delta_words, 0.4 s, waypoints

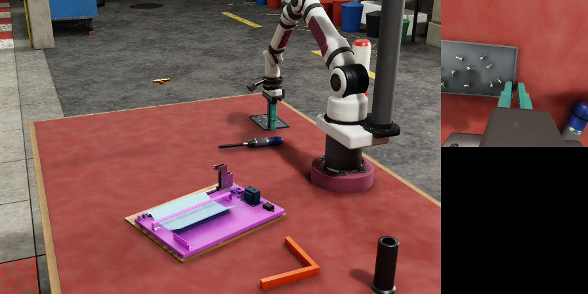R 167 679 1816, 0 100 0, 32 0 -95, 10. Camera 1456, -1 38 92, 100 2 0

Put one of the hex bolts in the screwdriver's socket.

R right 1 up 26 tipaway 0 open 10
